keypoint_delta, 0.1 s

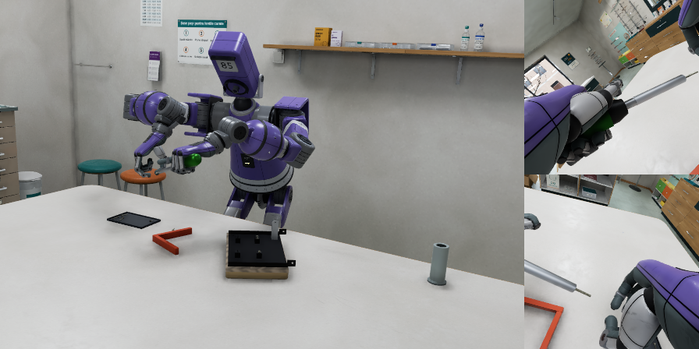R -318 391 1557, 22 97 -10, -87 14 -48, 4, tips 18 33 106, 18 60 108, 7 44 74, -10 40 66. L -221 364 1401, -28 92 -27, 83 37 41, 0, tips 65 -95 79, 21 -31 72, 5 -28 60, -11 -25 55. Base. Camera 1324, 1 23 97, 100 -4 0

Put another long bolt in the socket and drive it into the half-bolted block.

R551530514465510497451504506t500500500i500500500m500500500r500500500 L528467490526495472525496472t500500501i501499494m500496498r499496496 B500500500
